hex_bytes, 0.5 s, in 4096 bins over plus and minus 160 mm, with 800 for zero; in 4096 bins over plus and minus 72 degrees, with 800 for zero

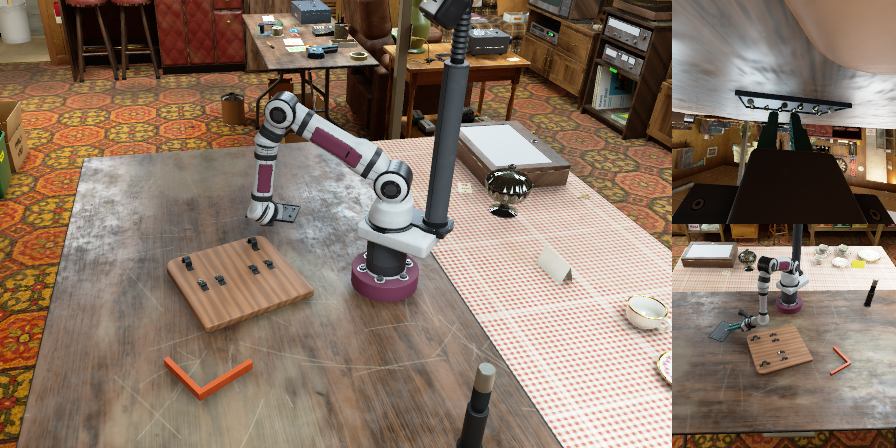R -155 899 1521, 5 51 86, -100 0 6, 13. Camera 932, 2 52 85, 100 -3 0

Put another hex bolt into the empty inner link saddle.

8218088B982E80081CD56
